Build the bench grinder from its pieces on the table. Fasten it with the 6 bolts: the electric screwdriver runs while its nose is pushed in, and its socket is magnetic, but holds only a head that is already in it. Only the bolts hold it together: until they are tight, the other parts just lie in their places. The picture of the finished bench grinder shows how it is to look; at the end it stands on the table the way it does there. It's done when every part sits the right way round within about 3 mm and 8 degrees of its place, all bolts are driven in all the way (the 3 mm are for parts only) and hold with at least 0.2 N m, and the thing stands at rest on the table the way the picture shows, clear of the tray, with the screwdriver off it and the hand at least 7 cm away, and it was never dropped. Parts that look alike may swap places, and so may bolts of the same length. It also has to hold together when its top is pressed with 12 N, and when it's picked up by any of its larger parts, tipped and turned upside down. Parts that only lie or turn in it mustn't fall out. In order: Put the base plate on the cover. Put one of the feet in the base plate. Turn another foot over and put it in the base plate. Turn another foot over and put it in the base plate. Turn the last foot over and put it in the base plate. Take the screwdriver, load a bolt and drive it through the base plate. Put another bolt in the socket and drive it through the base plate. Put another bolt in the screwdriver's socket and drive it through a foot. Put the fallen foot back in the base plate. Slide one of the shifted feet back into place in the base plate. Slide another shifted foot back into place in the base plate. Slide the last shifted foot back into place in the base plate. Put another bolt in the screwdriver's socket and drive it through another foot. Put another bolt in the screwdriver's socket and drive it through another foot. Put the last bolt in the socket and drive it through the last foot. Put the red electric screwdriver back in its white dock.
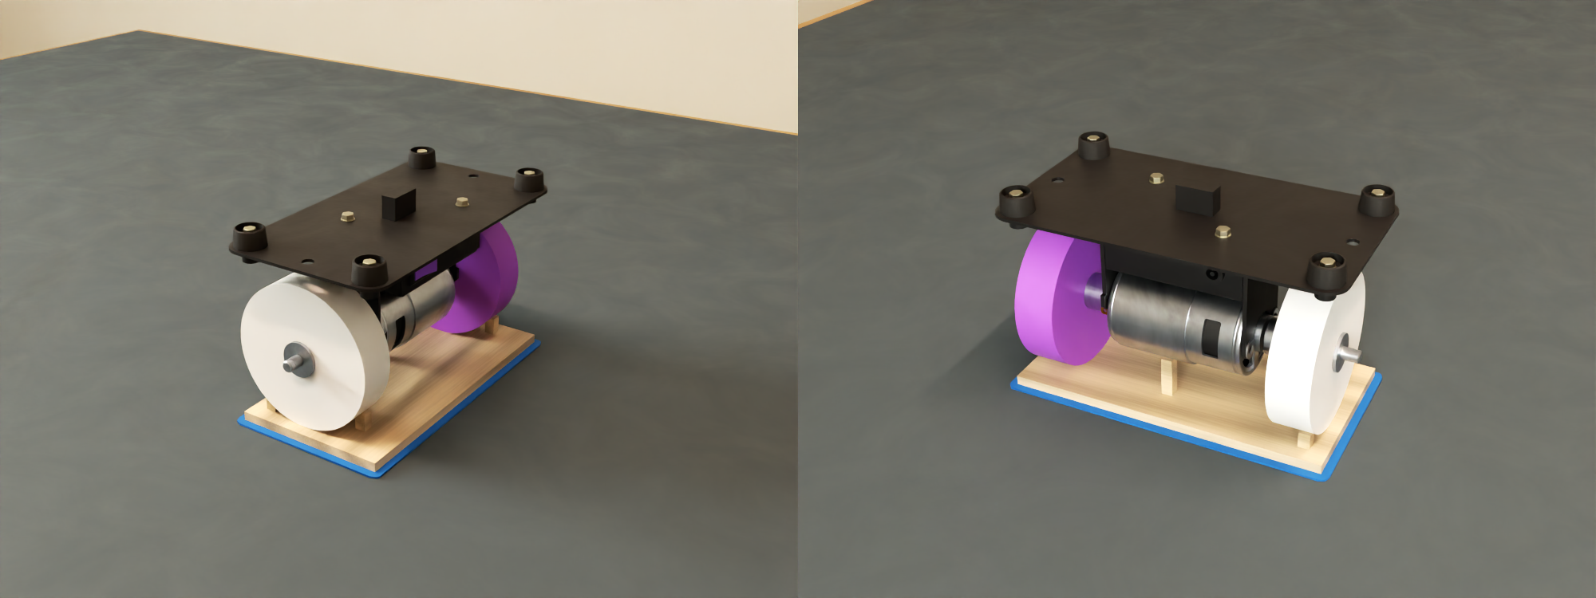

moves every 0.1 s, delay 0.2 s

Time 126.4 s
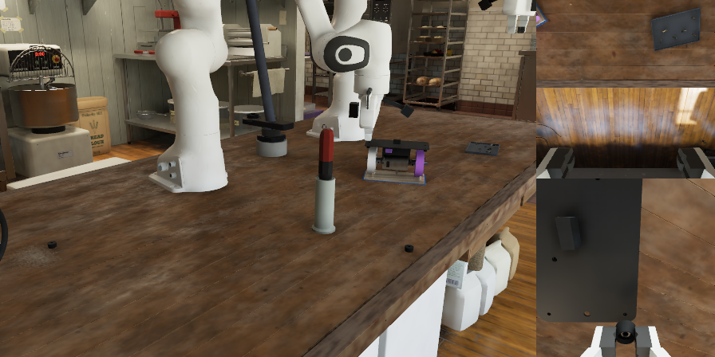C518 R563567554500600500473500404014e482436545 L668502589500600500565500576080e582432671

R500506500
R500505500
R500505500
R500504500
hold
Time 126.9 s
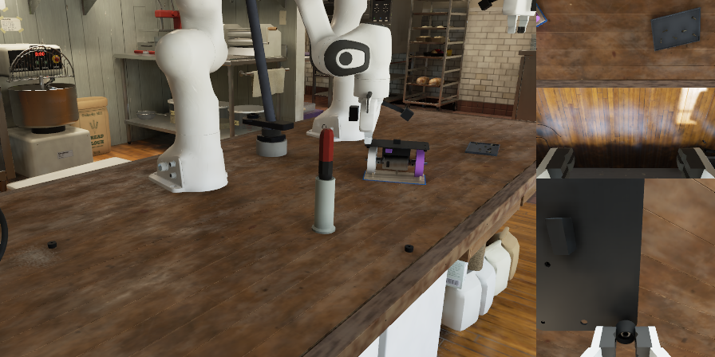C518 R563570554500600500473500404014e484437544 L668502589500600500565500576080e582432671

R500500500500500500514
R500500500500500500512
hold
hold
hold
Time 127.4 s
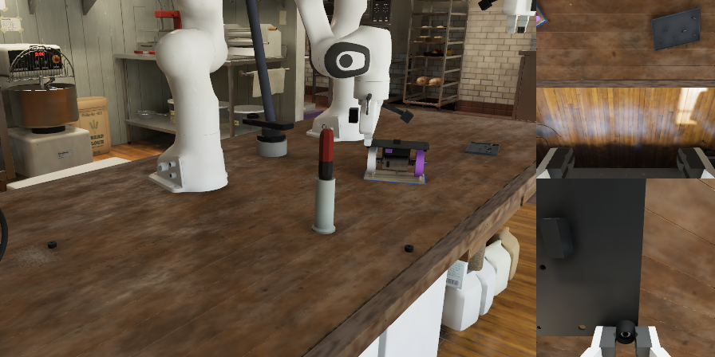C518 R563571554500600500473500404014e485437543 L668502589500600500565500576080e582432671

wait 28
R500498500
R500493500
R500486499500501500506
R500475494500502500500
R500470484500504500500
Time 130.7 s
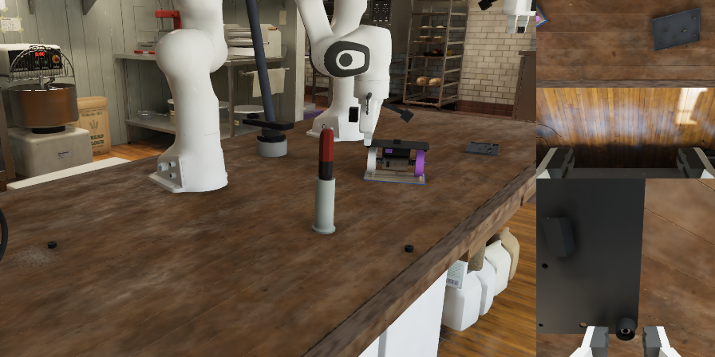C518 R563570554500600500473500404026e484437544 L668502589500600500565500576080e582432671

R500475468500507500500
R499485455500509501500
R499492448500510501500
R500497448500511500500
R499501449500512500500
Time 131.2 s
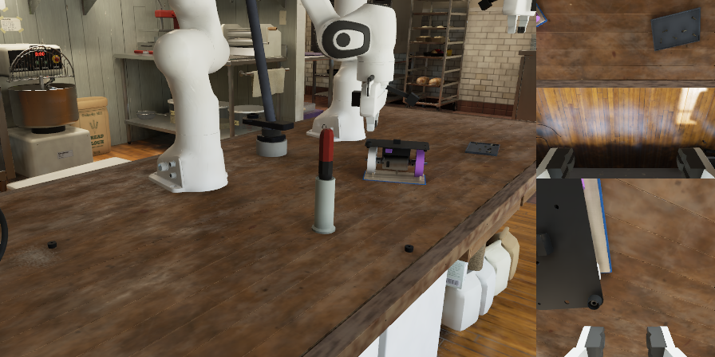C518 R563558542500600500464500407032e473433545 L668502589500600500565500576080e582432671

R499503450500513501500
R500504450500513500500
R500506450499513500500
R500508450499514500500
R500509451500514500500
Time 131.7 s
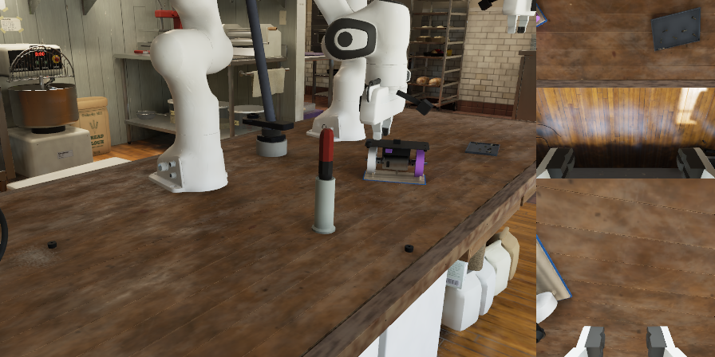C518 R563558515500600501444501417032e475434539 L668502589500600500565500576080e582432671

R500510452500514500500
R500511452499514500500
R499512452499514500500
R499512452499514500500
R499514452500513499500
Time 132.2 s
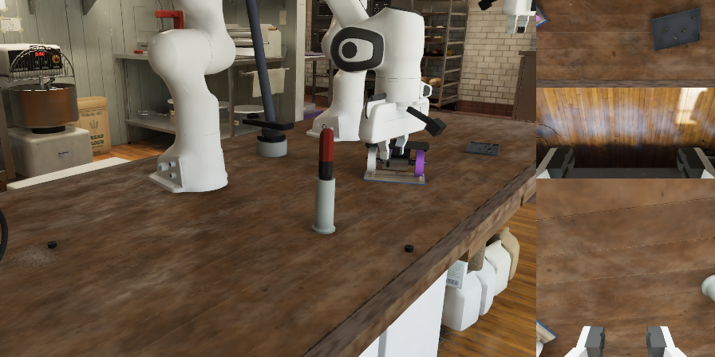C518 R563563489500600500425500434032e483438529 L668502589500600500565500576080e582432671

R500516453500512499500
R499519452499512500500
R500521454499511500500
R500525456499510500500e519523478
R500528463500508499500
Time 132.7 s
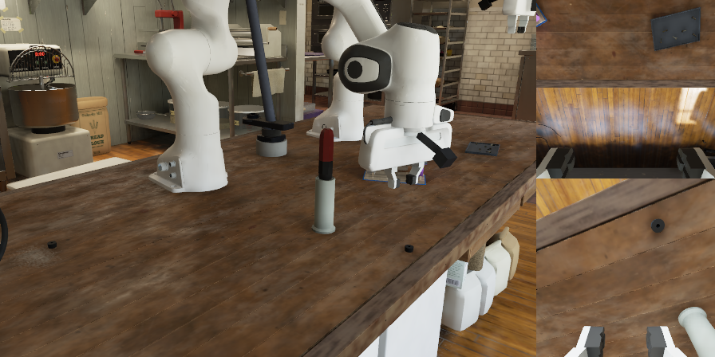C518 R562571463500600500411500454032e491446517 L668502589500600500565500576080e582432671

R500530475500506499500
R500528486499504500500
R502521496499502500500
R501514500
hold
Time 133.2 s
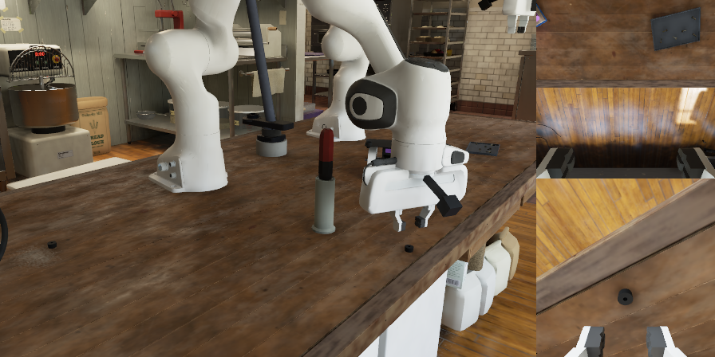C518 R562587446499600501406500467032e500459505 L668502589500600500565500576080e582432671

R500502501
hold
hold
R501500500
hold
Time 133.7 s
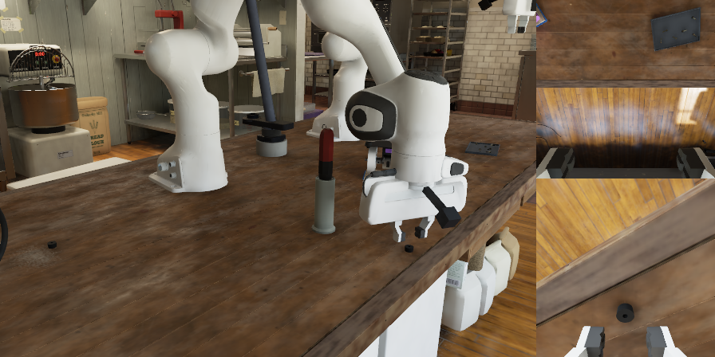C518 R562589446500600500405500467032e500460505 L668502589500600500565500576080e582432671

hold
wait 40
R499503500
R499506500
R499509500
R501509500
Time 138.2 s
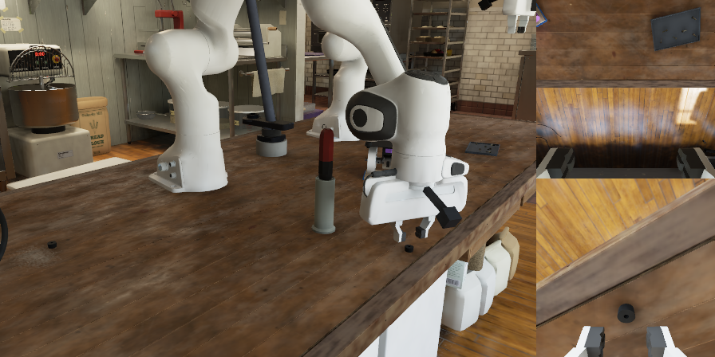C518 R562590446500600500405500467032e501460504 L668502589500600500565500576080e582432671

R501508500
R500506500
R500503500
hold
hold
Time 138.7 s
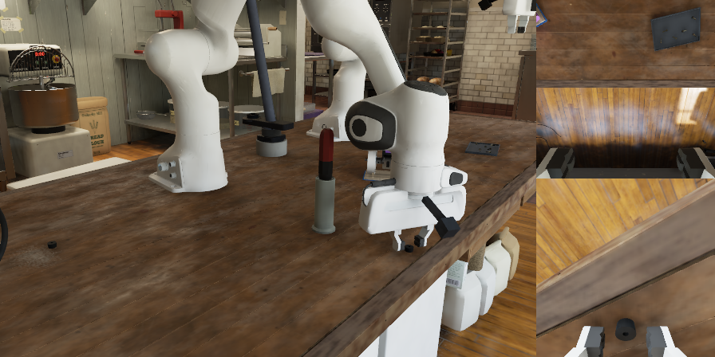C518 R562594446500600500405500467032e502462503 L668502589500600500565500576080e582432671

R500500500500500500468
hold
hold
hold
hold
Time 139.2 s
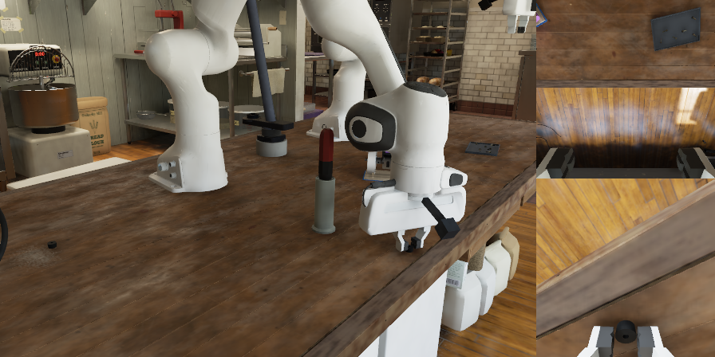C518 R562594446500600500405500467015e502463503 L668502589500600500565500576080e582432671

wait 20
R500498500 L499501499500500500460
R500493500 L496503497499500501460
R500486501500502500500 L491508494497500503460
R501478504500508499500 L485513490493500505460
R503474508501515499500 L481519486490500508466
R506472513501521500500 L477523484487500511500
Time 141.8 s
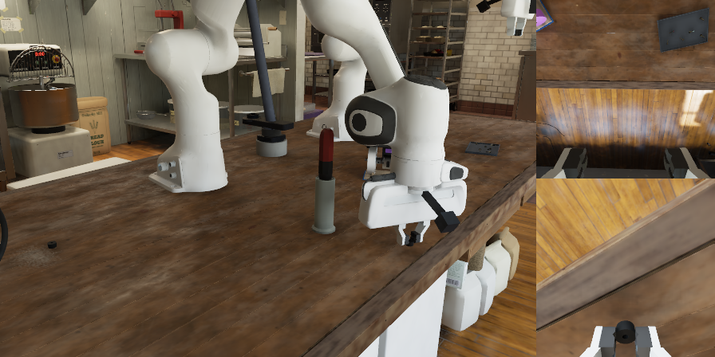C518 R562590447500600500405500470015e501461504 L665505587497600497565504576053e582432671

R508475518502525500500e498484522 L475527483485500513500
R509478522502526499500 L475526483483500514500
R508482523503527499500 L475526484482500515500
R509485523504528499500 L475525485481500516500
R510486523505529499500 L475524485481500516500
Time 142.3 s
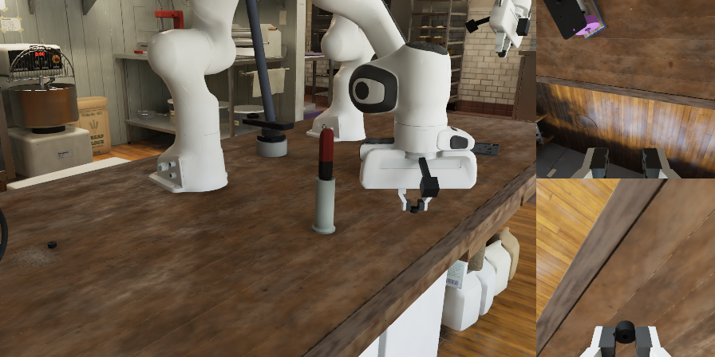C518 R566577455503600503401502513015e498452513 L653517578475593472561537570026e582432671

R510488523505529499500 L477524485481500516500
R509488522506528499500 L477524485481500517500
R509489523507528499500 L477524485481499517500
R509488522508529499500 L477522484481499516500
R509490523509529500500 L477521484481500516500
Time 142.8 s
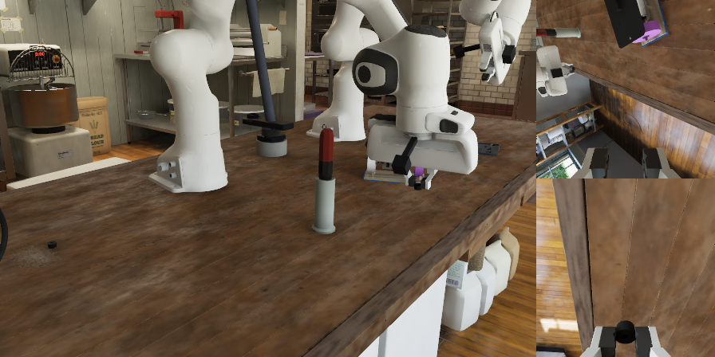C518 R571570467508599509422501563015e496447520 L640529570451567444544574551026e586434667

R509490521509529500500 L476522483481500516500
R510490521510529500500 L475521481481499516500
R510490521512528500500 L473519478482499515500
R509492521513528500500 L472516477483500515500
R508493521513528501500 L471513477485500513500
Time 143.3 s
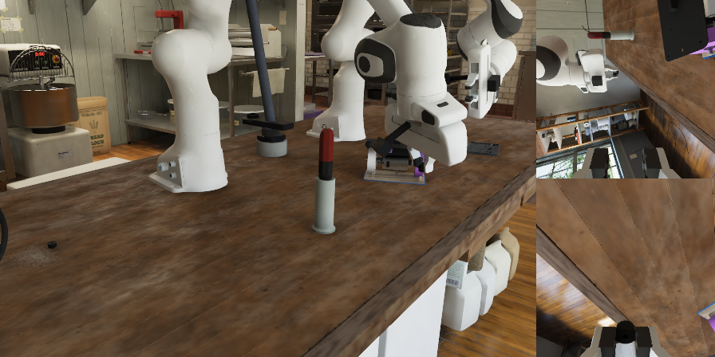C518 R576564479517597519467487593015e493444525 L627540561438529427519596521026e596439657

R509492520514527501500 L474509478488500510500
R510491519516527501500 L479504479492500507500
R509492520517526502500 L484502481496500504500
R509492520517525503500 L487501485498499502500
R509492520518525503500 L490500489
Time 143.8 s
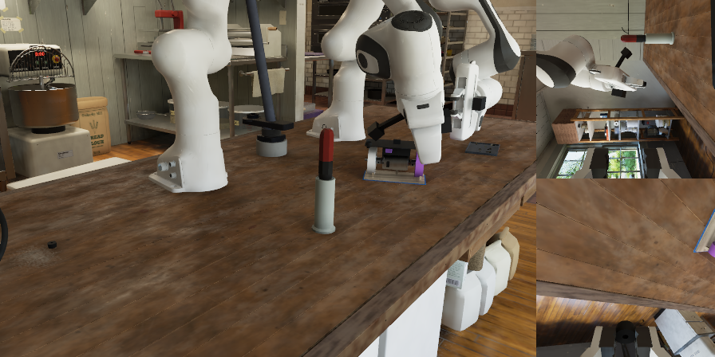C518 R581560490529590533517461591015e491442527 L614545549435501424501600501026e605448646

R508492519520524503500 L494500492
R508492520521523504500 L497499495
R509493521522522505500
R509493522522521505500 L500500500
R509494520523520505500
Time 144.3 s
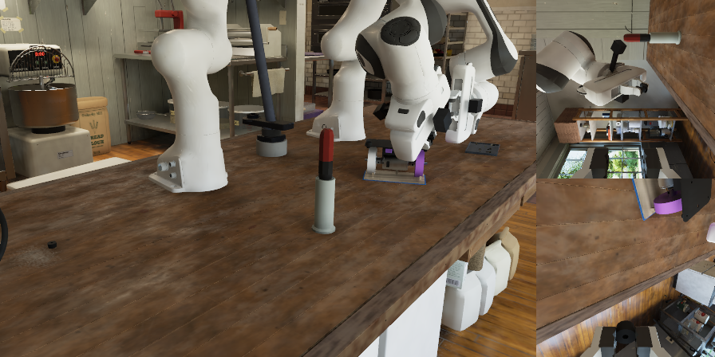C518 R586556500541578547556437554015e490442528 L610545545435500424500600500026e605449643

R509493521524518506500
R510494521525517506500
R510493521526516506500
R510493521527515507500e506504500
R511492522527513507500
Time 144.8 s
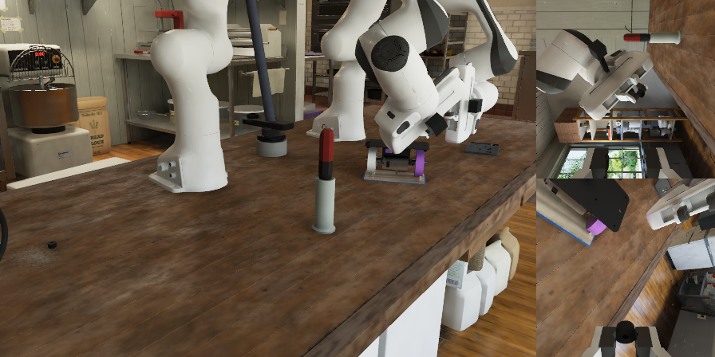C518 R591552513555556562574433495015e491442527 L610545545435500424500600500026e605449643

R511492523527511507500
R510493523528510507500
R511493523528508507500
R512493524528506507500
R513493524528505507500
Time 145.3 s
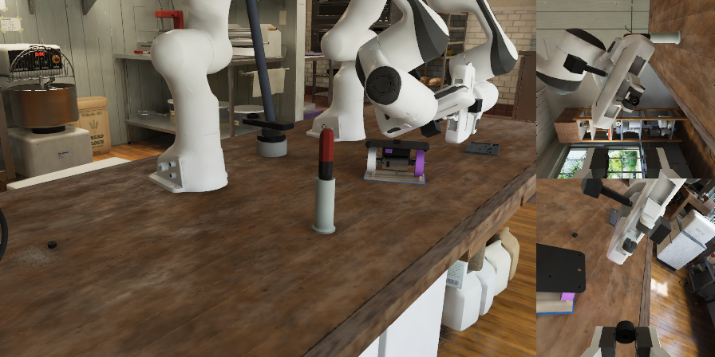C518 R597549523562533571576456453015e494444527 L610545545435500424500600500026e605449643

R514495525527504507500
R515497524524503506500
R514497522519501504500
R512498517513500503500
R509500513507500501500
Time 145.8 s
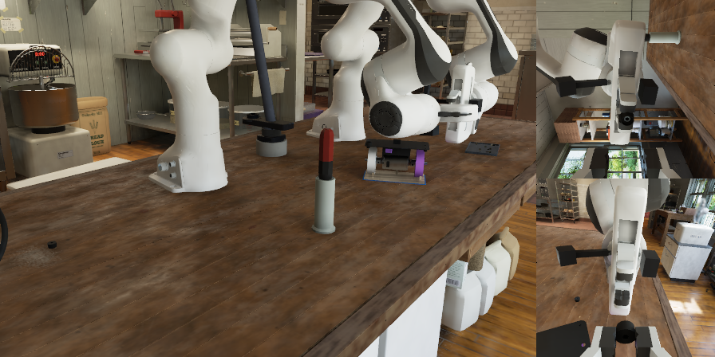C518 R604546536566506575575493435015e500449524 L610545545435500424500600500026e604449643

R507501509
R504500505
R501500502
hold
hold
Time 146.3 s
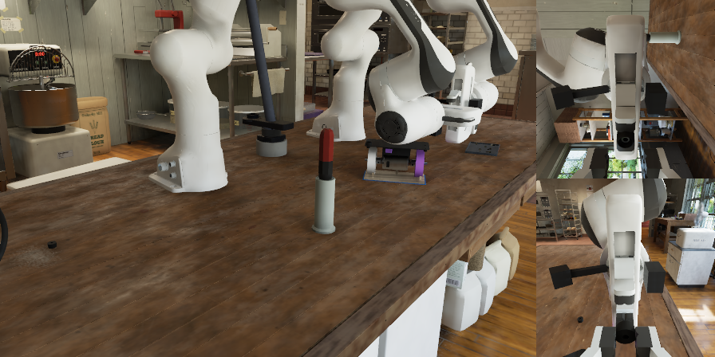C518 R608546541566500575575500434015e503452523 L610545545435500424500600500026e605449643

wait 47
L499500498
L497500496
L496500495
L497500495
L497500496
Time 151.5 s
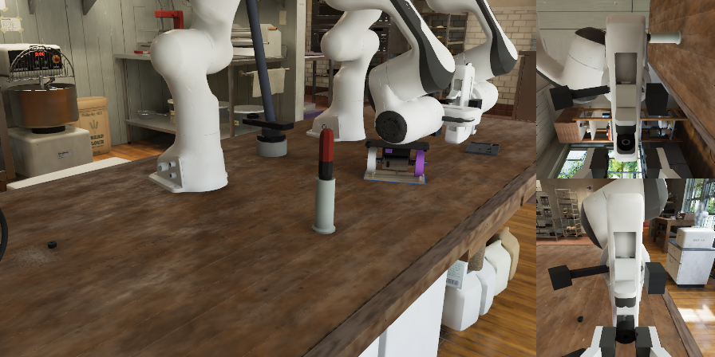C518 R608546541566500575575500434015e503452523 L610545544435500424500600500026e604449643

L497499497
L498499497
L499500498
L499501499
hold
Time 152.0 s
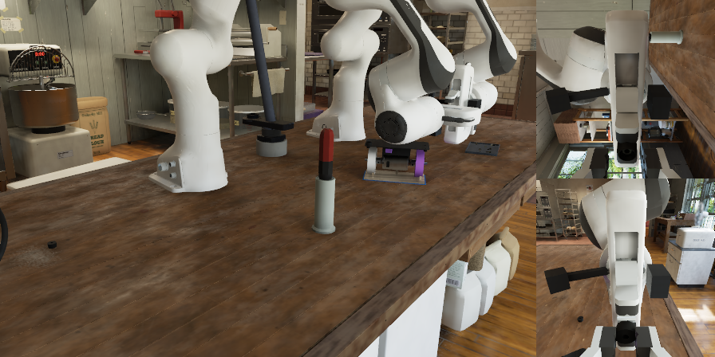C518 R608546541566500575575500434015e503452523 L608545542435500424500600500026e604449642

L499499500500500500474
hold
L500500500
hold
hold
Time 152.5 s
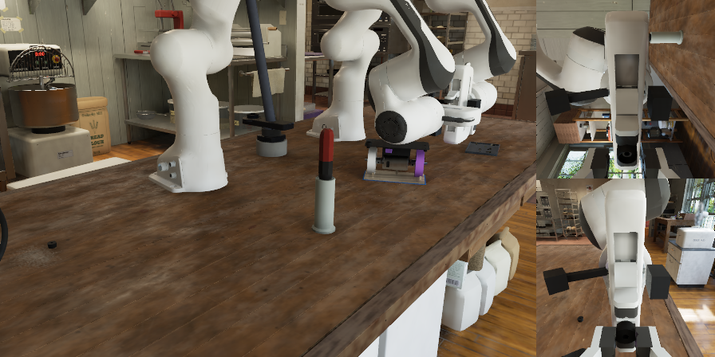C518 R608546541566500575575500434015e503452523 L608545542435500424500600500017e604449642

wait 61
R500500500500500500515
R500500500500500500511
hold
hold
hold
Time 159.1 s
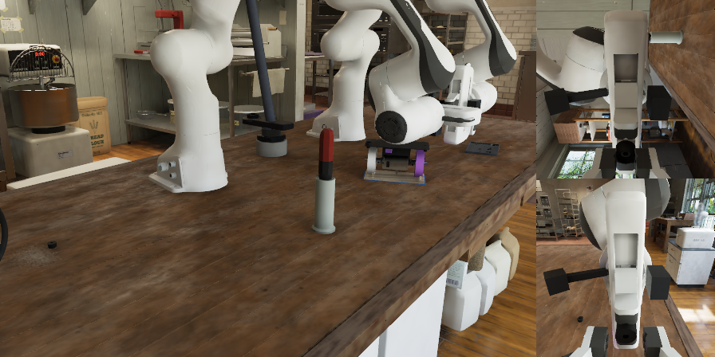C518 R608546541566500575575500434026e503452523 L608545542435500424500600500014e604450642

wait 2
R497500496
R493500492500500501506
R485498483498500502500 L503500503
R478495477497500502500 L506500508
R471491470495500504500 L510500517504500497500
R465488470493500506500 L511500525508501493500
